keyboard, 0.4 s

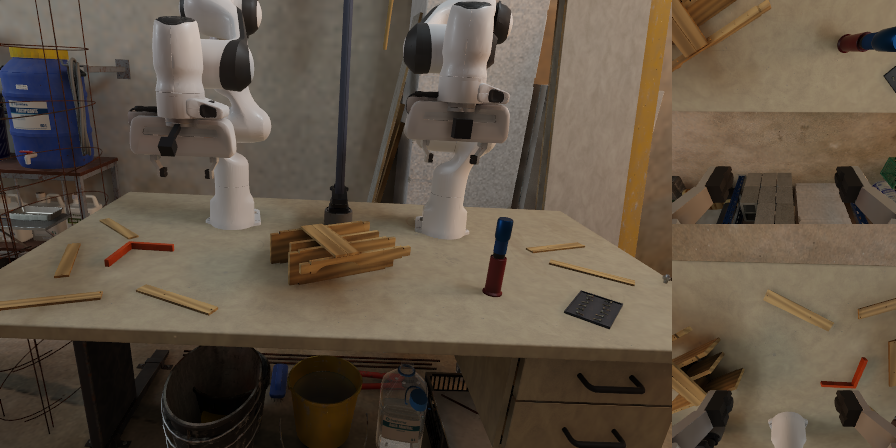R -295 210 870, 0 100 0, -100 0 -2, 80. L 244 158 884, 0 100 0, 100 0 1, 80. Camera 515, 2 33 94, 100 -5 0

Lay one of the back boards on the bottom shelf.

R> a31 f37 w18 q12 x17 L> d59 f20 w37 q6 x12
